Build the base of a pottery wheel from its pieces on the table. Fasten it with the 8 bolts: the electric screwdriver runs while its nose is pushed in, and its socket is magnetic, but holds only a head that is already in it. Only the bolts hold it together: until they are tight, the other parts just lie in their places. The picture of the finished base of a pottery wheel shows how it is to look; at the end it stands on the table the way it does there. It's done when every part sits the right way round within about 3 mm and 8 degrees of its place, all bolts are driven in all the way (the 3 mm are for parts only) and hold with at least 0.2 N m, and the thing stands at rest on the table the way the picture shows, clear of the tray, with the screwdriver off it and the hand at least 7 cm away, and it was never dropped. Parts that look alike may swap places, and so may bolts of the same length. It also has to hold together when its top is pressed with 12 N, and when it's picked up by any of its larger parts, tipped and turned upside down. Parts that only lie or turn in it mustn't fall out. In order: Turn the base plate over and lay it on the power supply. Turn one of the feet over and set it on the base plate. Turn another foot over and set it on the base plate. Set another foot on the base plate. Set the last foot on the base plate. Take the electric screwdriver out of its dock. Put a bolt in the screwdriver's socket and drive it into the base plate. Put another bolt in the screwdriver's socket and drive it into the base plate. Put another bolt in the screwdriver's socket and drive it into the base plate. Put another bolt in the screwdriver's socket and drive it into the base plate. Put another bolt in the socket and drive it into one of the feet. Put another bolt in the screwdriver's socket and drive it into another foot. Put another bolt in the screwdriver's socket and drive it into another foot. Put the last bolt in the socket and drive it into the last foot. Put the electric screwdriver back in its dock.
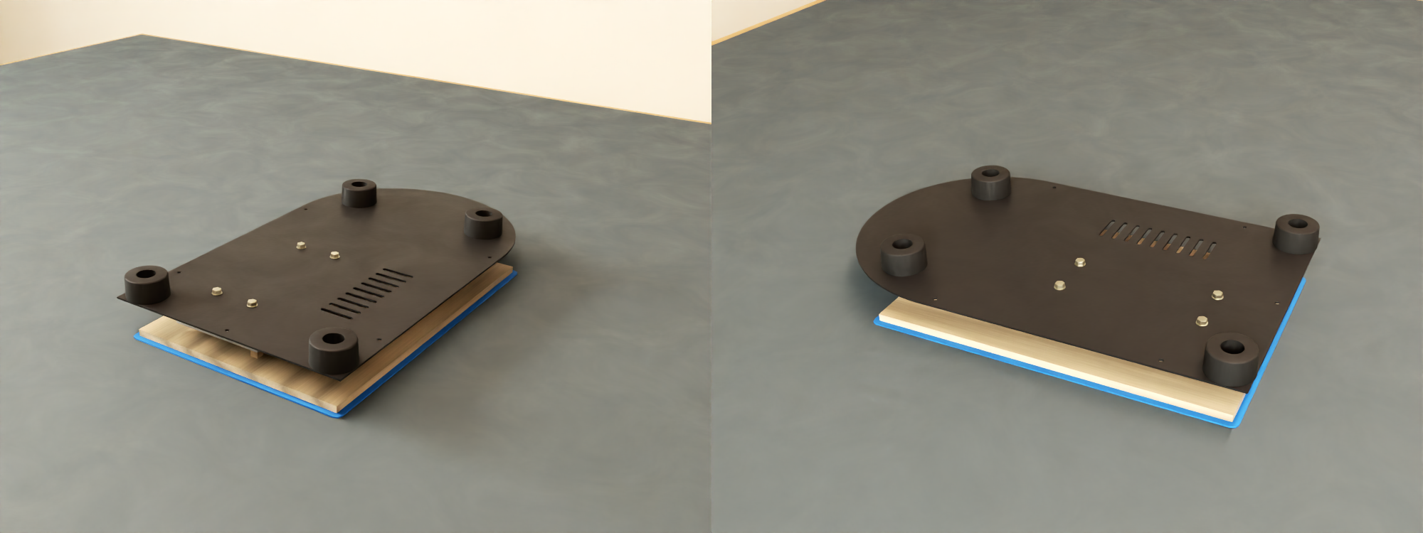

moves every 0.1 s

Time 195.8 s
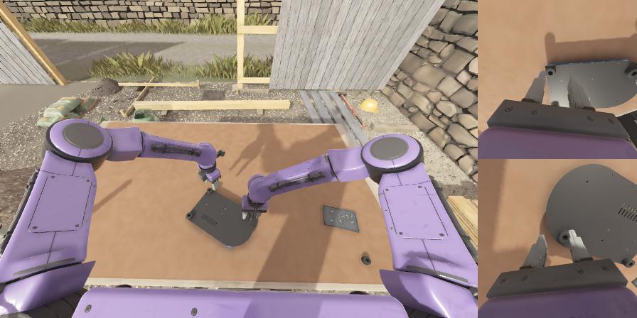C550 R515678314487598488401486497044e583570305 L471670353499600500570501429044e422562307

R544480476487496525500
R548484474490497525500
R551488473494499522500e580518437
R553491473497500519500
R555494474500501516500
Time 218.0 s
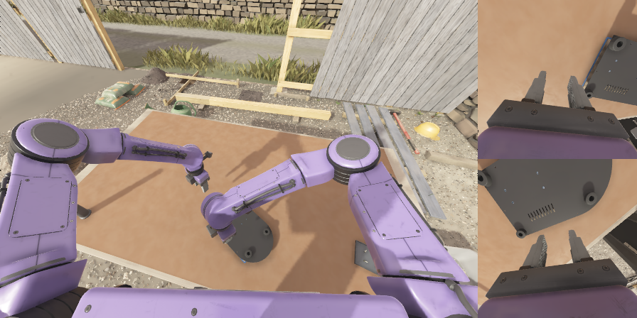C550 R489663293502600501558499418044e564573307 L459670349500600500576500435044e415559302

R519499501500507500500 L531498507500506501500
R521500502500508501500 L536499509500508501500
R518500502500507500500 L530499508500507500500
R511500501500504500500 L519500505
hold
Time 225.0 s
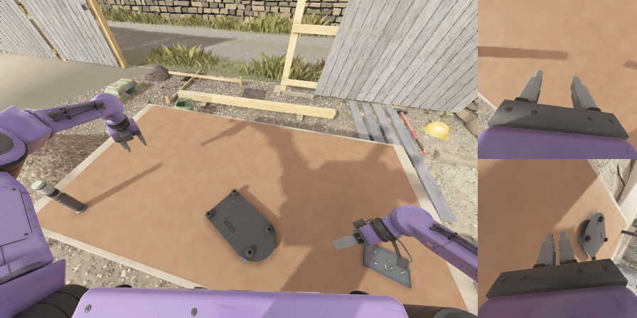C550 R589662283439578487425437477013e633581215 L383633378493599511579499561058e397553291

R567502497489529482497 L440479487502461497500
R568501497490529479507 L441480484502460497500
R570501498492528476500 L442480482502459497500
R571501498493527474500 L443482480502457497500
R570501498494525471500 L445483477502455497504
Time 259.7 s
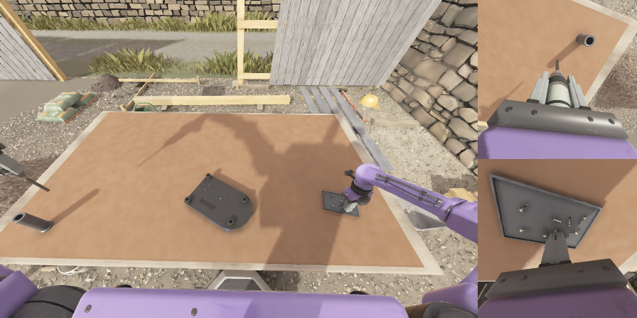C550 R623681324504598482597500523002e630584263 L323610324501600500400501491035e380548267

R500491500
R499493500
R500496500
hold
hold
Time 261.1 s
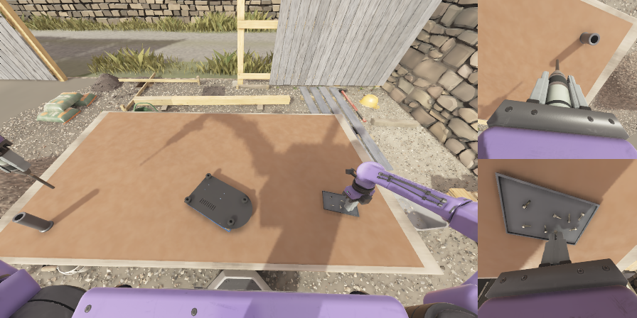C550 R623679324504598482597500523002e631583262 L327610328502600500401502489035e382548270

L556500554501491495500e514504525
L579501568502489493500e520502530
L610503581502487491500e526499534
L644507587503486489500e531493533
L674511581504486488500e533489529
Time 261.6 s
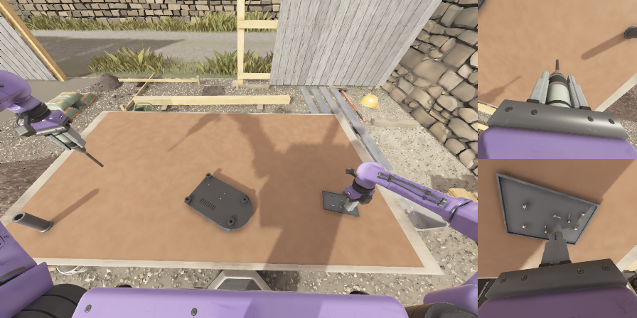C550 R623679324504598482597500523002e631583262 L362612357511599503404512473035e391548282

L690515562505487488500e532487523
L693516537505489489500e530487517
L689516512505492489500e527489514
L681517489505495489500e526490513
L671517469505497489500e527491512
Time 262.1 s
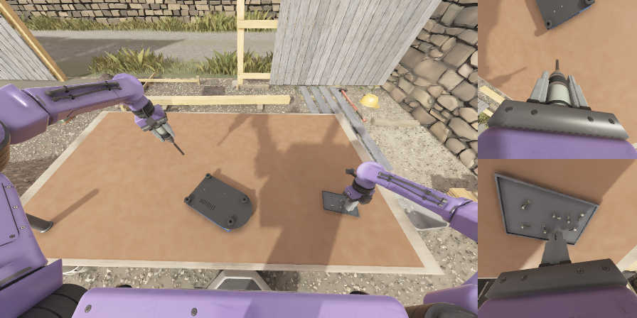C550 R623679324504598482597500523002e630583262 L439619373524596511412527460035e403543291

L658517452505498490500e529490511
L643515438504499491500e532489510
L625513430504501492500e534487509
L603510429503502492500e534486506
L580507435502502493500e532486502
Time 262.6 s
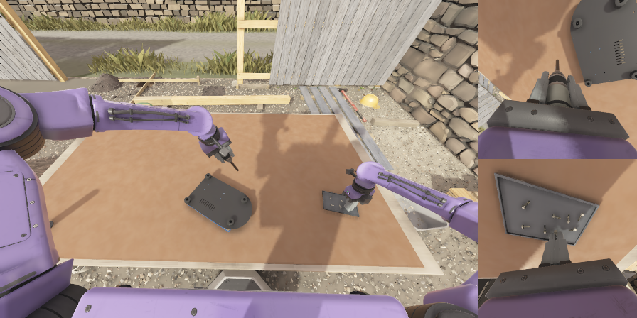C550 R623679324504598482597501523002e630583262 L497626351534592517416538461035e417538295

L557505446501502495500e527487500
L538503460501502497500
L521501475
L509500488
hold
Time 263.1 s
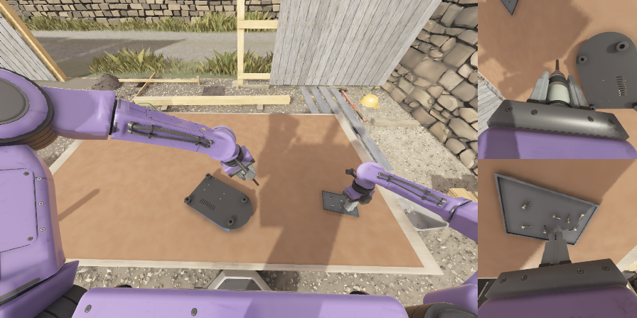C550 R623679324504598482597500523002e630583262 L513628335539591518417542463035e426534295

L500499499500500499500
hold
hold
hold
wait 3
R498499500500503500500 L500500499
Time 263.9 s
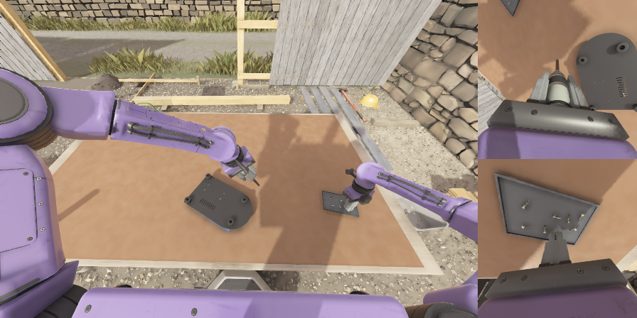C550 R623679324504598482597500523002e630583262 L513628335539590518418543463035e426534295

R496497500499508500500 L501502500
R491494502499519500500 L502505500
R486491504498531500500 L503506501
R480490505496543499500 L503505501e503505504
R475489505494551499500
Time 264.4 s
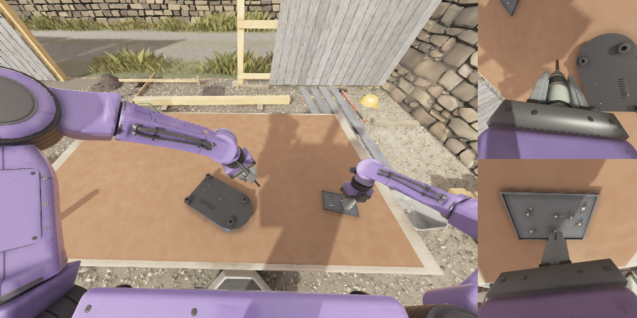C550 R619677325498598480600500492002e630582264 L514630335539590518418543463035e428535296

R469490505492555498500
R465489506490557497500e495499511
R463491506488558497500
R460492507486557497500
R459494508484557496500 L500499500
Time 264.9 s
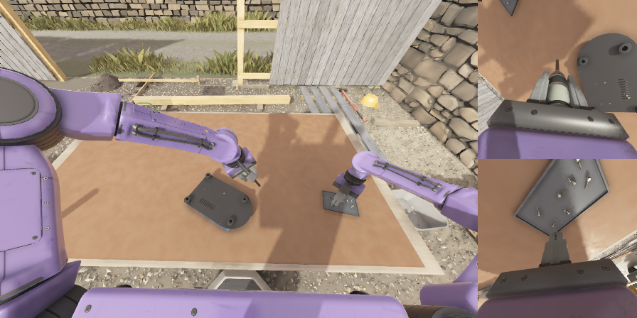C550 R605672328482595474562490423002e628581269 L515629335539590518418543463035e427535296

R456495509482556496500
R455496509480556495500e488499519
R453496510478555494500
R452496509476554494500
R451497509475553494500
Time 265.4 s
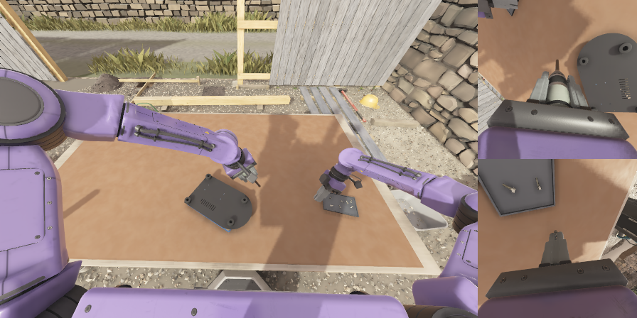C550 R586672331466588468488462408002e622581277 L515631335539590518418543463035e428535296

R451496509473552493500
R450496510471551493500e482501521
R451497511469550493500 Le499502499
R451498511467548493500
R451499510465547493500
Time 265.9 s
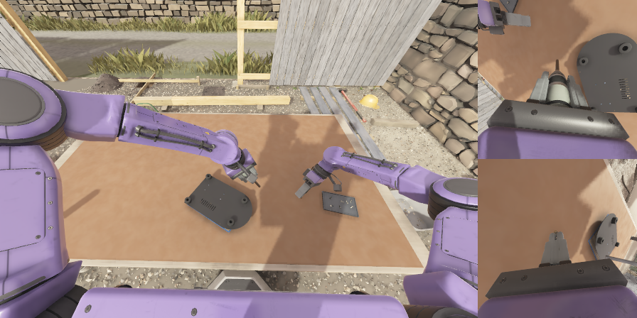C550 R565670335449578464432438462002e615582286 L515631335539590518418543463035e428535296

R451497510464546492500
R451497509462545492500
R452497509461543491500
R451497509459542491500
R452497510458540491500
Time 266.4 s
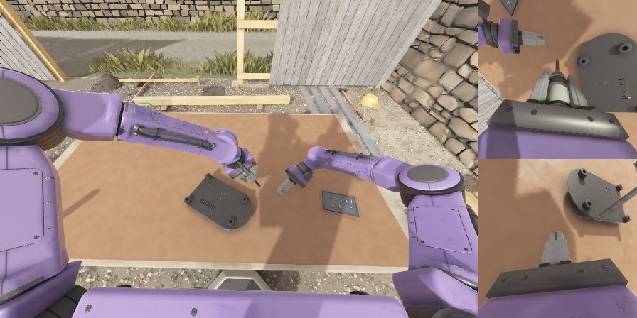C550 R544668339433564462426449544002e604582295 L515630335539590518418543463035e428535296

R455496509458538492500
R459495508461534493500
R468496506467528494500
R476496504476520495500
R486498503485512497500
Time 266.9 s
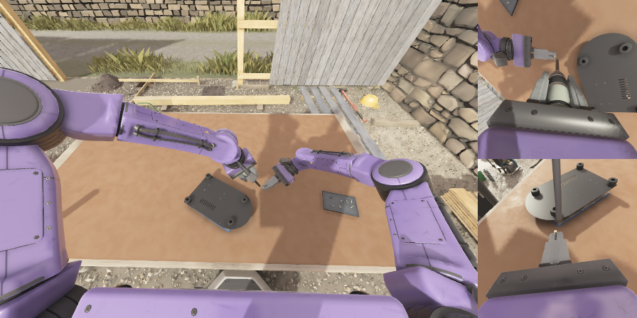C550 R528667342422552465454492589002e595585300 L515630335539590518418543463035e428535296

R493498501
hold
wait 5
R500500500
hold
hold
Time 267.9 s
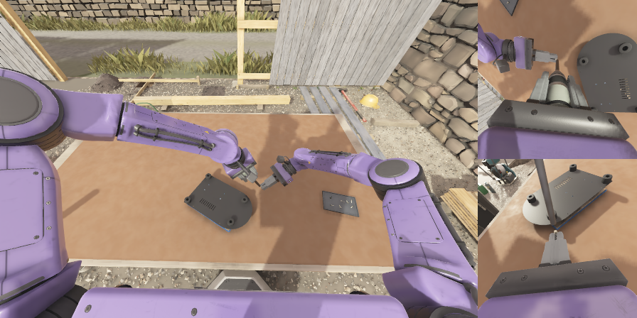C550 R526666343421551465459499591002e594585301 L515630335539590518418543463035e428535296

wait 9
L501500500
L501502500
L502503501
L503504501
L503504501
L502504501
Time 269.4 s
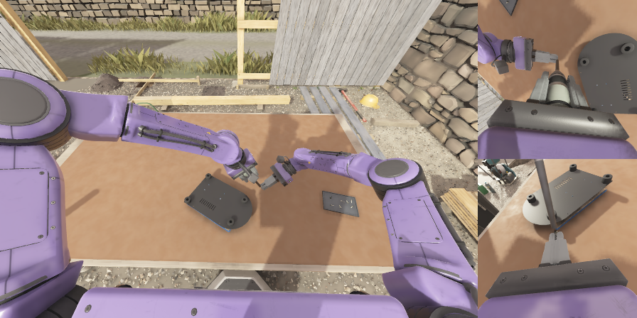C550 R526666343421551465459499591002e594585301 L516632336539590518418543463035e429536297

L502504501
L502504500
R500499500 L502504500
R500499500 L500499499
L499498499
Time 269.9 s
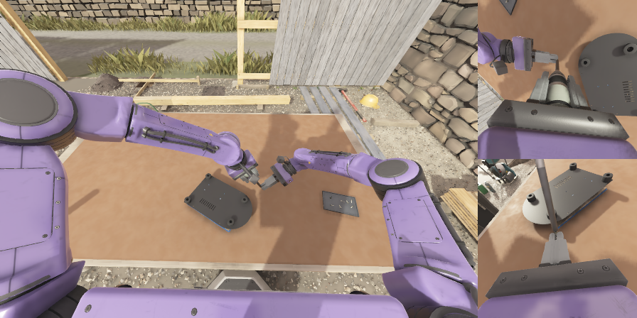C550 R527667343422551465459499591002e593585301 L516633336539590518418543463035e430536297

hold
hold
hold
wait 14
L501501500
hold
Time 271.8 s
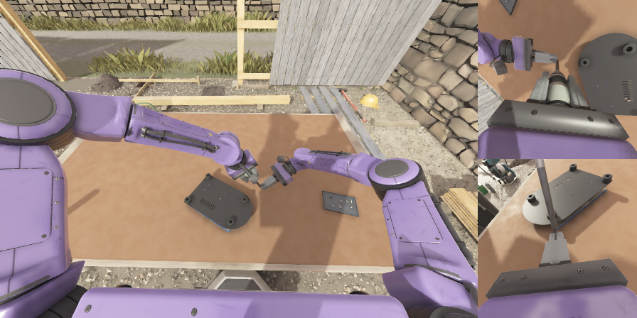C550 R527666343421551465459499591002e594585301 L516633336539590518418543463035e430536297

L502501500
L503500501
L503499501
L504499501
L503499501
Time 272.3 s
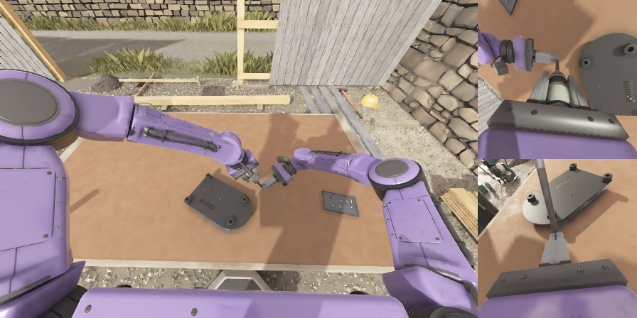C550 R527666343421551465459499591002e594585301 L517633336539590518418543463035e431536298

L505498502499500502500
L508497503498500505500
L512496505496500509500
L515496506495501512500
L516496506494501514500
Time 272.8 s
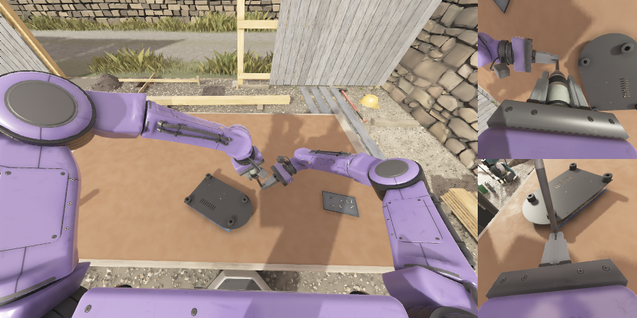C550 R527666343422551465459499591002e594585301 L520632337531594514414534461035e438538299

L515497505495500513500
L512498504498508511500
L507500502502523507500e508514507
L504500500506541505500
L501501499509555503500e486521512
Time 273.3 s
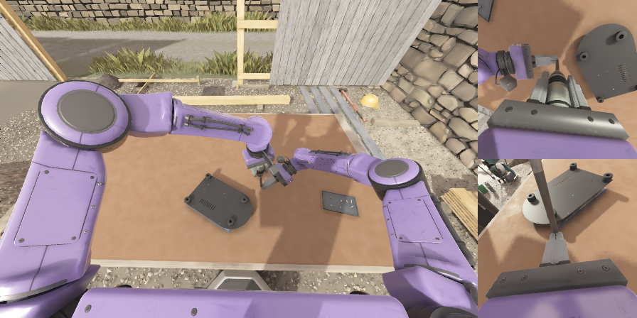C550 R527666343422551465459499591001e593585301 L524631339516598508403517480035e446542301

L500500499509562503500
L501500500509563503500
L501500500508555503500e486521510
L501500500506542502500
L501499499504527500500
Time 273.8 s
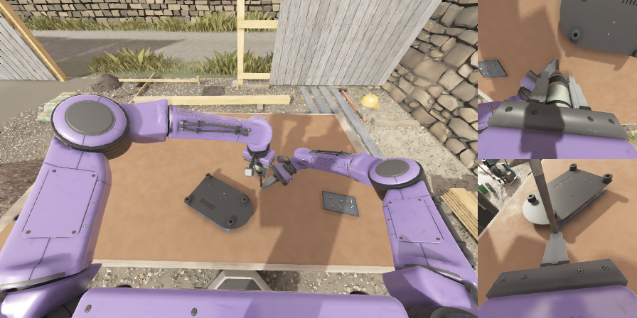C550 R527666343421551465459498591000e594585301 L522632338516599507419509558035e441549305

hold
hold
hold
hold
hold
hold
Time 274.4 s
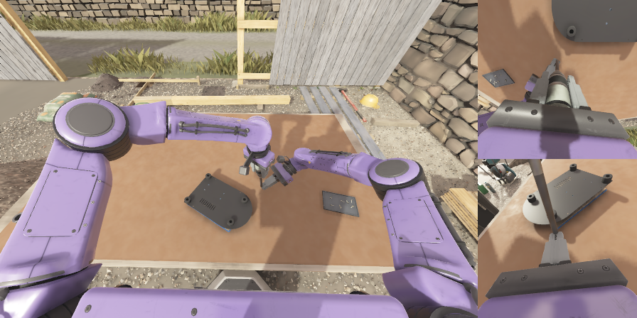C550 R527666343421551465459498591002e594585301 L522632338516598507427507567035e440551305

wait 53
R499500499500500500514
R499500499500500500508
hold
hold
R502499501
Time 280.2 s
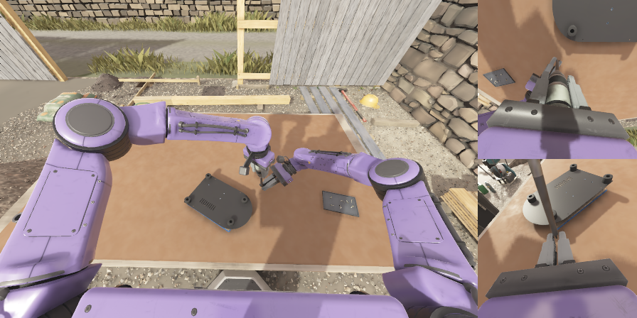C550 R526666343421551465458498591010e594585301 L522632338517598507426508567035e440551306

R506496502 L499496499
R514492498498501501500 L496494500499499500500
R522487488493501502500 L491492503499496500500
R531484475489502503500 L482491506498490501500
R538481466487502503500 L470492509498482501500
